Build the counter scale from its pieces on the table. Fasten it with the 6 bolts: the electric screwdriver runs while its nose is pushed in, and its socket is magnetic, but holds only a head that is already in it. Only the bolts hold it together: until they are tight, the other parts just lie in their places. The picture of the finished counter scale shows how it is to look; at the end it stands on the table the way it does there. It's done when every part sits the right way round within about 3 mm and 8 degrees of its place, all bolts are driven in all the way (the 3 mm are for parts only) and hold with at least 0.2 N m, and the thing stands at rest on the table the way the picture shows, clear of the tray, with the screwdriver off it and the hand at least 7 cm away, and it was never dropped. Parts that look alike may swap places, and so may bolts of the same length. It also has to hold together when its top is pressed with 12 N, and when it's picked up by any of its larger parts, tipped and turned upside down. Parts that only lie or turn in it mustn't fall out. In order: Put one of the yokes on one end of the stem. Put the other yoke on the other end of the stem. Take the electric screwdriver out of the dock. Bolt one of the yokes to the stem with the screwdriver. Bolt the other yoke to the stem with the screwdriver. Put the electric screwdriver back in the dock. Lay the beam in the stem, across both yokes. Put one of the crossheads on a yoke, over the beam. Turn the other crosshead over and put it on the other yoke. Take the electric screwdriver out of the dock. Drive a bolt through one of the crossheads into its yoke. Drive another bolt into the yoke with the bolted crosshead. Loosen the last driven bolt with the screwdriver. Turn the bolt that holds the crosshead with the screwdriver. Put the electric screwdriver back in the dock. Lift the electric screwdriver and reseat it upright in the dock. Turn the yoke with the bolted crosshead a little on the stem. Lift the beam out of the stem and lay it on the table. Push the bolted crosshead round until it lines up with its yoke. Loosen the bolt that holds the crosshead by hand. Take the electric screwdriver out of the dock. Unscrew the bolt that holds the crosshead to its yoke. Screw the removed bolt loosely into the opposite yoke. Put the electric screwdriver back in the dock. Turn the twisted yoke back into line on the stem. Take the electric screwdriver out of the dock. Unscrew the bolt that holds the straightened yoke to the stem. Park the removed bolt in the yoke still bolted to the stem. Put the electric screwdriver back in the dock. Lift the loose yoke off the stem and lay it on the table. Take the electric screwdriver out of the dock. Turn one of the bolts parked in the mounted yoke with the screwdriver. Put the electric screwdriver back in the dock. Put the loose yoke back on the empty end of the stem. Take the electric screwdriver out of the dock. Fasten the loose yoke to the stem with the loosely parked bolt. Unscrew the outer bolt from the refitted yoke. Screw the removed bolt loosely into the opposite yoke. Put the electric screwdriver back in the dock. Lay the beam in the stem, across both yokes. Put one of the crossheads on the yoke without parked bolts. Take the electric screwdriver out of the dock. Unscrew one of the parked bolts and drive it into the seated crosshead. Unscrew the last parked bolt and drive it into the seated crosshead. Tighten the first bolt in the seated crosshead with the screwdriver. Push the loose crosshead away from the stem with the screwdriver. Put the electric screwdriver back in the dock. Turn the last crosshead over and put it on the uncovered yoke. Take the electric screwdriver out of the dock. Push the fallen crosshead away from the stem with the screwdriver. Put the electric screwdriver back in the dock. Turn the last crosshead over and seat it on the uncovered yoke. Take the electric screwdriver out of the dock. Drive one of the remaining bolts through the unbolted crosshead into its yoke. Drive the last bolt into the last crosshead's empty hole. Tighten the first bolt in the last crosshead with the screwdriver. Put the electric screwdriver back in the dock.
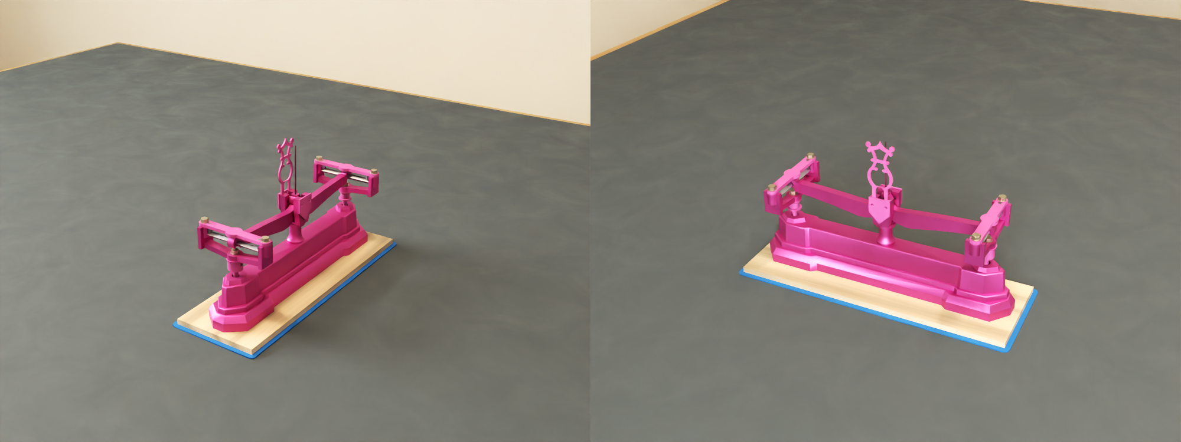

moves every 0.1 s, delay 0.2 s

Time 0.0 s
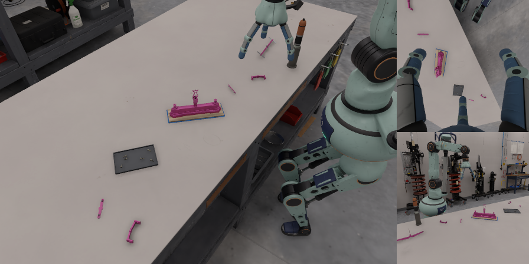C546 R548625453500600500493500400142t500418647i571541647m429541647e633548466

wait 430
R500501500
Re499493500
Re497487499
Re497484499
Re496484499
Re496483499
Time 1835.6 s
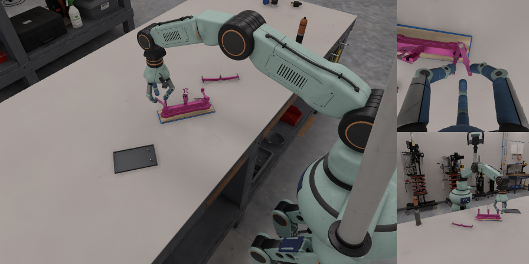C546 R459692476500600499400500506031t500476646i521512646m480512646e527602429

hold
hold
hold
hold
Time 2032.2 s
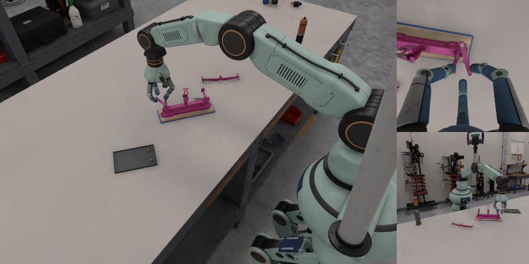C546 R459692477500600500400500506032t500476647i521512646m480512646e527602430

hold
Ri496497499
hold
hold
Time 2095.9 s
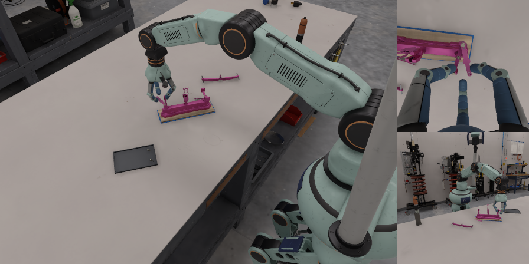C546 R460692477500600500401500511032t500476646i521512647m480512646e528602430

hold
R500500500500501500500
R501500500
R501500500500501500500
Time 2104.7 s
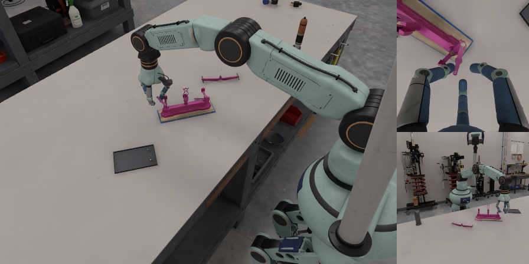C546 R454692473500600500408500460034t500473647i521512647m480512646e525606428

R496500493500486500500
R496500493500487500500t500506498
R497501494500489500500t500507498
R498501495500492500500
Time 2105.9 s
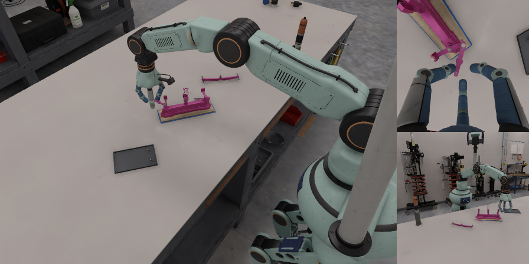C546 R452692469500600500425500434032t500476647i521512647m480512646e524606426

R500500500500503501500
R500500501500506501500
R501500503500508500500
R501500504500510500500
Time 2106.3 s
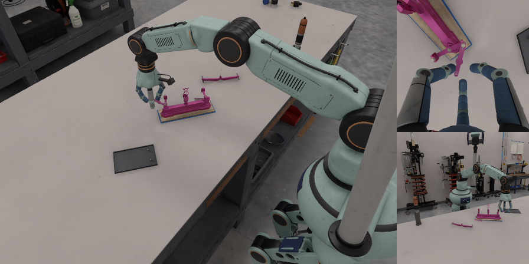C546 R452692469500600500423500436032t500476646i521512647m480512646e524605426

R502499505500512500500
R503499505500512500500t500501500
R503500505500511500500t500498501
R503500505500511500500t500497501
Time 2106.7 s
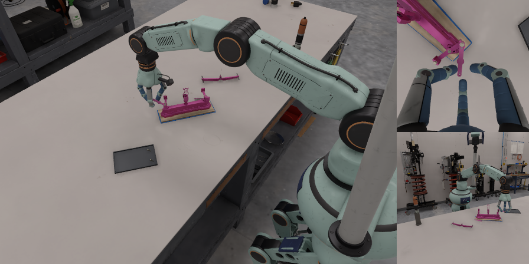C546 R453692471500600500413500450029t500480645i521512647m480512646e524606427

R503500505500512500500t500497501
R503500505500511500500
R503500504500509500500
R502500502500506500500
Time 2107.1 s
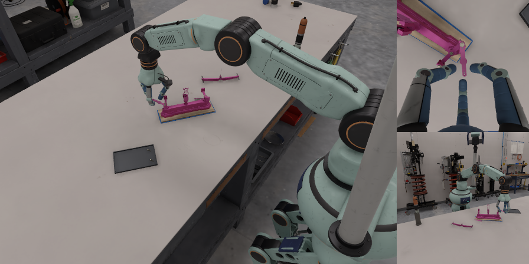C546 R454692473500600500407500464031t500477646i521512647m480512646e525606428

R501500501500503500500
hold
hold
hold
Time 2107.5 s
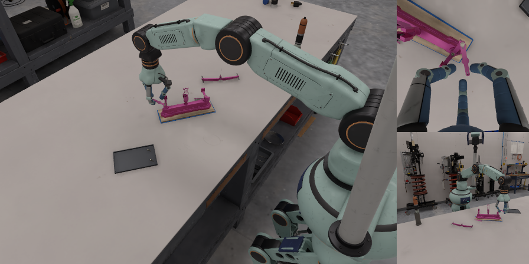C546 R455692474500600500404500472032t500476647i521512647m480512646e525606428

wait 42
R500500500500501500500
hold
R500500500500501500500
R500500501500501500500
R500500501500501500500
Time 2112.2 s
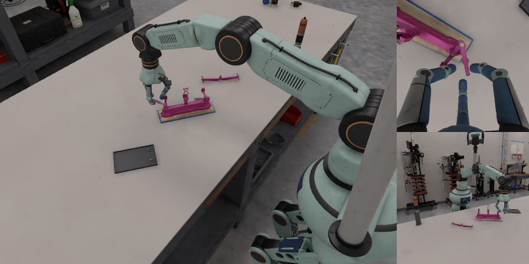C546 R455692474500600500404500473032t500476647i521512647m480512646e525606428

R501500500500501500500
hold
R500500500
hold
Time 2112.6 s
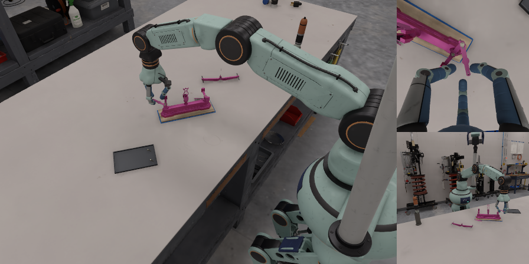C546 R455692474500600500403500474032t500476647i521512647m480512646e525606428

hold
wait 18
R500500500500501500500
hold
R501500501500501500500
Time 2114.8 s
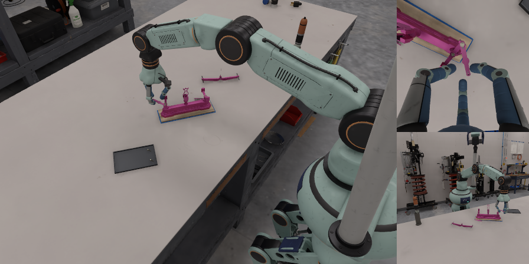C546 R455692474500600500403500474032t500476647i521512647m480512646e525606428

hold
R500500500500501500500
R500500500
hold
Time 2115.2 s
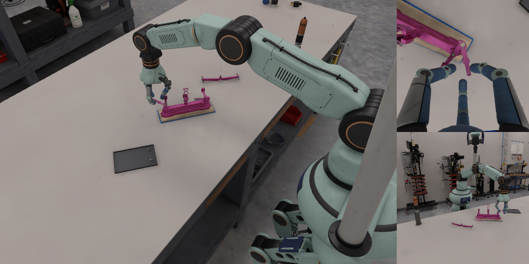C546 R455692474500600500403500476032t500476647i521512647m480512646e526605428

hold
hold
hold
hold
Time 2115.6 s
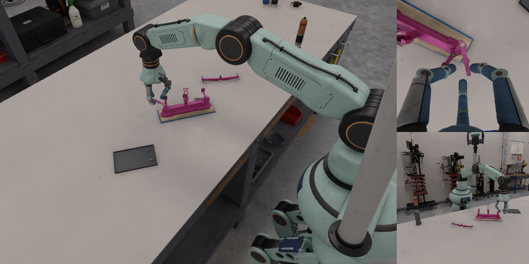C546 R455692474500600500403500476032t500476647i521512647m480512646e526605429

hold
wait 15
R500500500500501500500
hold
R500500501500501500500
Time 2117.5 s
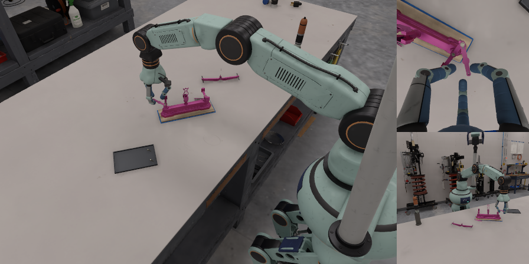C546 R455692474500600500403500477032t500476647i521512647m480512646e526605429

R501500501
R501501501500501500500
hold
R500500500i499500500
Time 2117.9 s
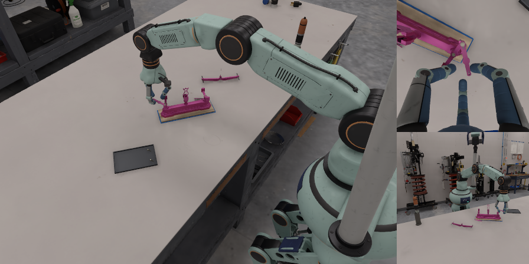C546 R456692475500600500402500478032t500476647i521512647m480512646e526605429

hold
hold
hold
Ri499499500
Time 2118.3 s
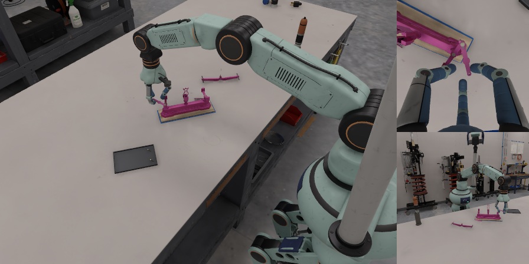C546 R456692475500600500402500478032t500476647i521512647m480512646e526605429

hold
hold
hold
hold
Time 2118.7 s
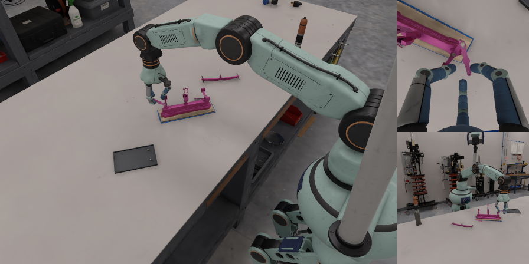C546 R455692475500600500402500478032t500476647i521512647m480512646e526605429

Ri499499499
hold
hold
hold
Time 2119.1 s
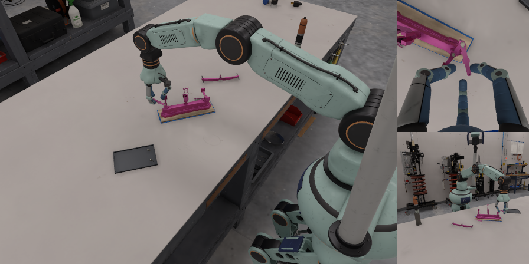C546 R455692475500600500402500478032t500476647i521512647m480512646e526605429

hold
hold
hold
hold
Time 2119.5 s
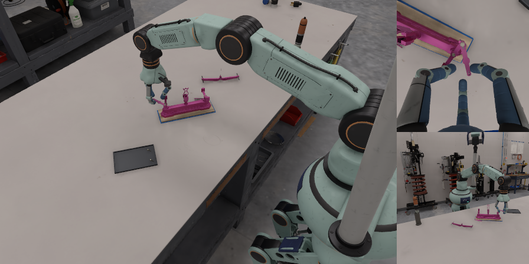C546 R455692475500600500402500478031t500476647i521512646m480512646e526605429

hold
hold
Ri499499500
hold
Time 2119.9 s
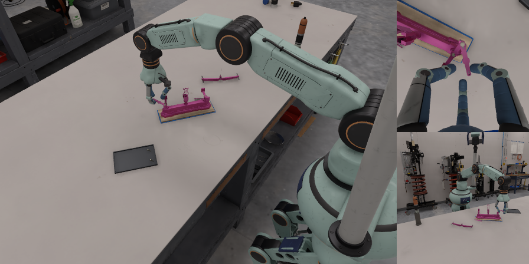C546 R455692475500600500402500478031t500476647i521512646m480512646e526605429

hold
R501500500500501500500
R501500501
R500500501500501500500
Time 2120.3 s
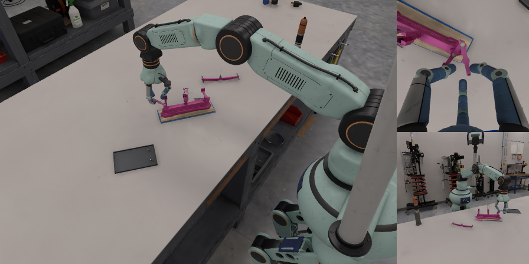C546 R456692475500600500402500478031t500476647i521512647m480512646e526605429

R500500500500501500500
R500500500
Ri499500500
hold
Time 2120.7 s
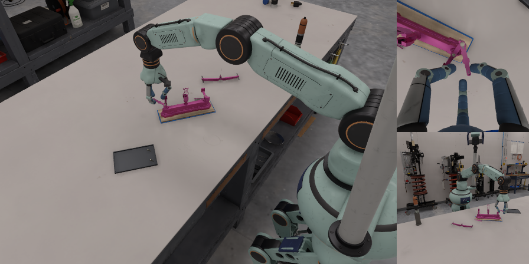C546 R456692475500600500402500480031t500476647i521512647m480512646e526605429

hold
hold
hold
Ri499499499
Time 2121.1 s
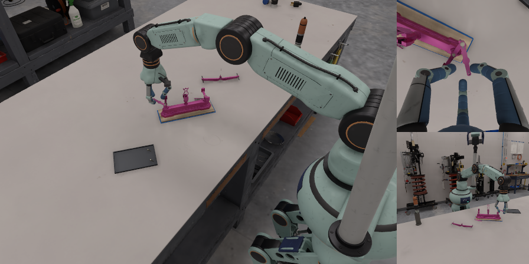C546 R456692475500600500402500480032t500476647i521512647m480512646e526605429

hold
hold
hold
hold
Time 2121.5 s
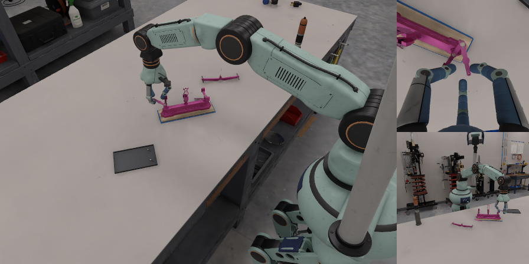C546 R456692475500600500402500480031t500476647i520512646m480512646e526605429

hold
hold
Ri500499500
hold
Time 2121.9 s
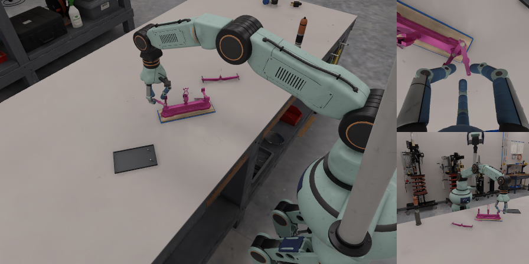C546 R456692475500600500402500480031t500476647i520512646m480512646e526605429

hold
hold
hold
Ri500500501
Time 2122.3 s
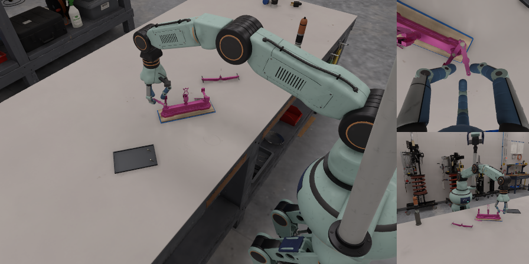C546 R456692475500600500402500480031t500476647i521512646m480512646e526605429

Ri500500501
Ri500501500
R500500500500501500500i500500499
hold
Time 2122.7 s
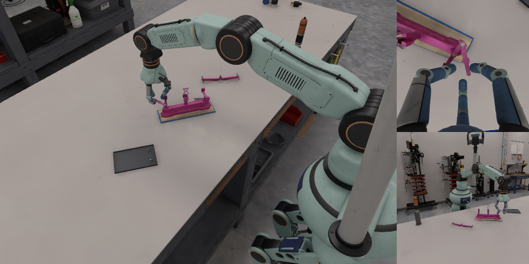C546 R456692475500600500402500480032t500476647i521512647m480512646e526605429

R501500501500501500500
R501500501500501500500
R501500500500501500500
hold
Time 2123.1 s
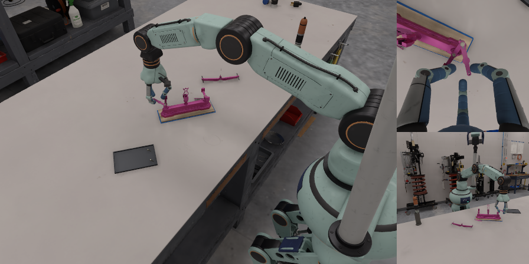C546 R456692475500600500402500482032t500476647i521512646m480512646e526605429

hold
Ri499499500
hold
hold
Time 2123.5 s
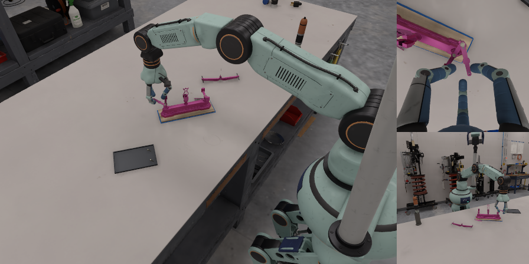C546 R456692475500600500402500482032t500476647i521512647m480512646e526605429

hold
Ri499499500
hold
hold
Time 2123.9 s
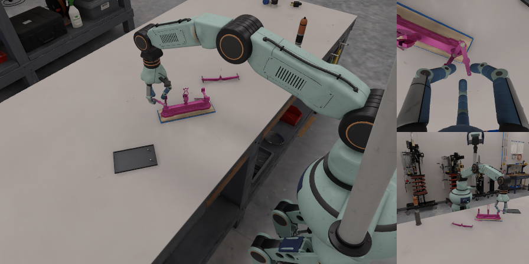C546 R456692475500600500402500482032t500476647i521512647m480512646e526605429

hold
hold
hold
hold
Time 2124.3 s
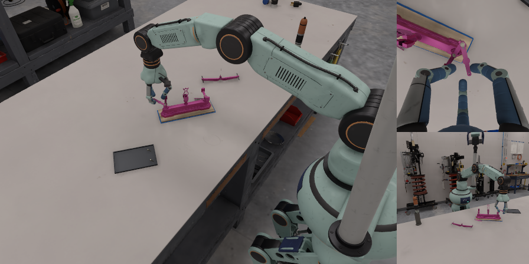C546 R456692475500600500402500482032t500476647i521512647m480512646e526605429

Ri498499499
hold
hold
hold
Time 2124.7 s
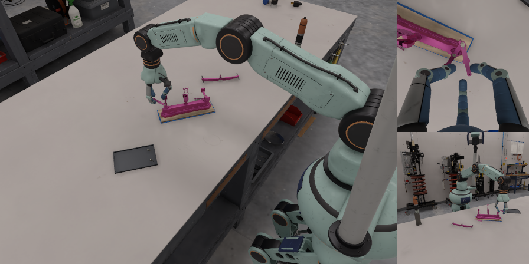C546 R456692475500600500402500482032t500476647i521512647m480512646e526605429

hold
R500500501
Ri499499500
hold
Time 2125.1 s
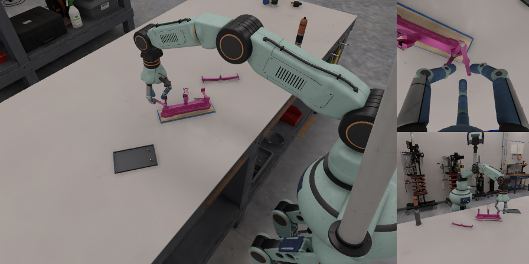C546 R456692475500600500402500482031t500476647i521512647m480512646e526605429

hold
R500500500500501500500i499498499
R501500500
R501500500500501500500
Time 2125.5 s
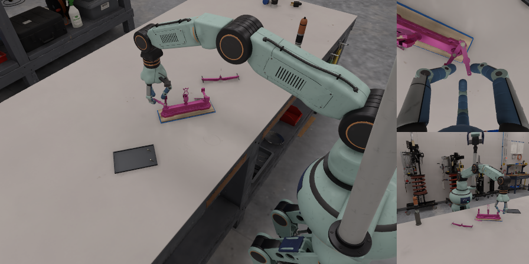C546 R456692475500600500402500483032t500476647i521512647m480512646e526605429

R501500501500501500500
R501500501500501500500
R500500500
Ri498498499
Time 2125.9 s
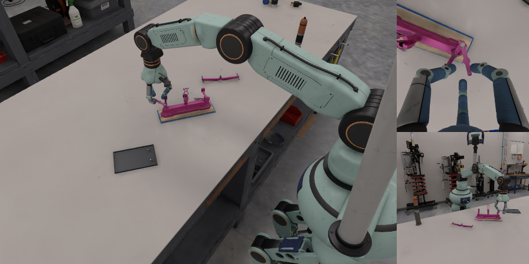C546 R456692475500600500401500484032t500476647i522512647m480512646e526605429

hold
hold
hold
Ri498499500
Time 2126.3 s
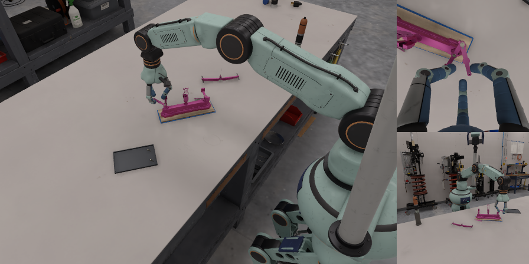C546 R456692475500600500401500484032t500476647i521512646m480512646e526605429

hold
hold
hold
hold
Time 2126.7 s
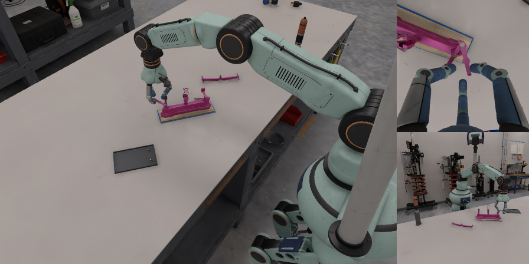C546 R456692475500600500401500484032t500476647i521512647m480512646e526605429

hold
hold
hold
hold
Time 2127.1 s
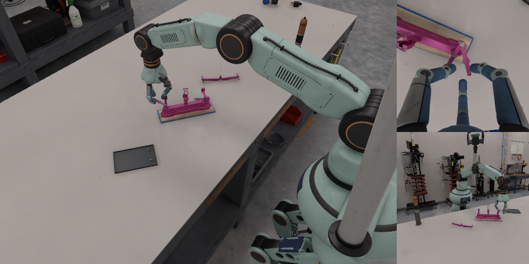C546 R456692475500600500401500484032t500476647i521512647m480512646e526605429

hold
hold
hold
hold
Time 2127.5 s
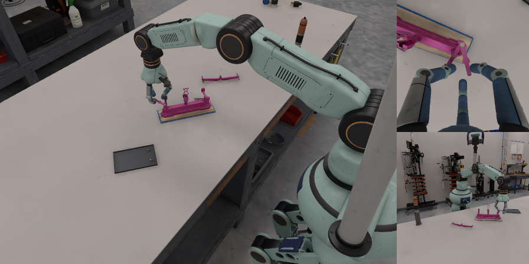C546 R456692475500600500401500484032t500476647i521512647m480512646e526605429

hold
hold
Ri498498499
hold
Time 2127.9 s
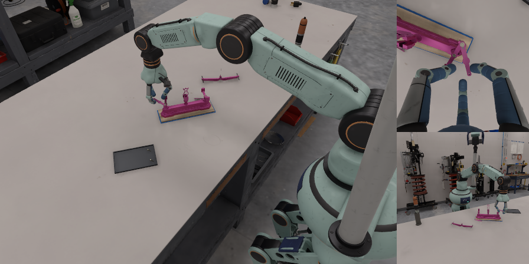C546 R456692475500600500401500484032t500476647i521512647m480512646e526605429

hold
R500500501500501500500
Ri498499499
R501500501500501500500
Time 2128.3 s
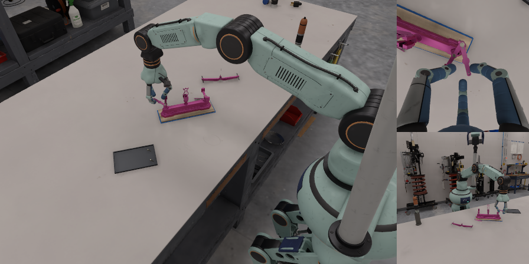C546 R456692475500600500401500485031t500476647i521512647m480512646e526605429

R501500501500501500500
R501500501500501500500
hold
hold
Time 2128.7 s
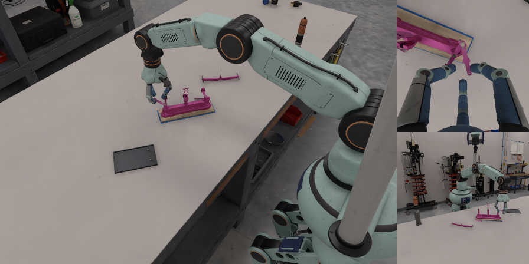C546 R456692475500600500401500486032t500476647i521512647m480512646e526605429

hold
Ri499499500
hold
hold
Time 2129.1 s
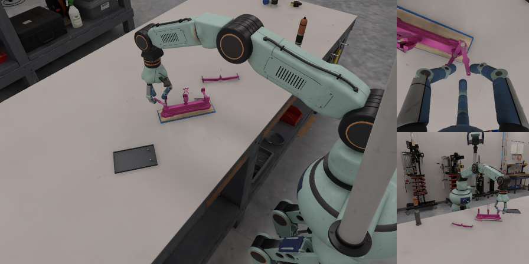C546 R456692476500600500401500487031t500476647i520512646m480512646e526605429

hold
Rt500499500
hold
hold
